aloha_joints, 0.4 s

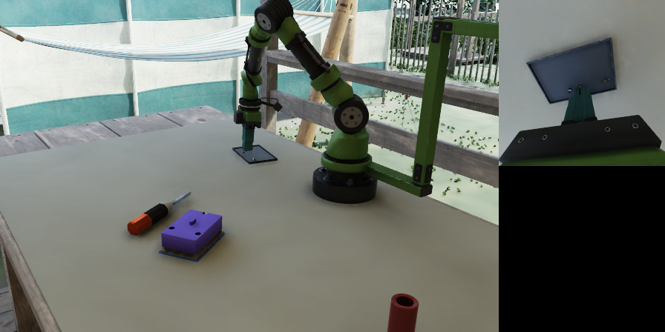R joints 38 37 -52 118 31 52 -116, 65 -369 35, 4 -3 -100, 29 96 -2, 2. Camera 923 905 548, -53 -77 -35, -83 56 1
[0.670, 0.641, -0.908, 2.058, 0.549, 0.912, -2.024, 0.02]

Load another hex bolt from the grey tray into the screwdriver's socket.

[0.504, 0.615, -0.904, 2.094, 0.885, 0.792, -1.709, 0.03]
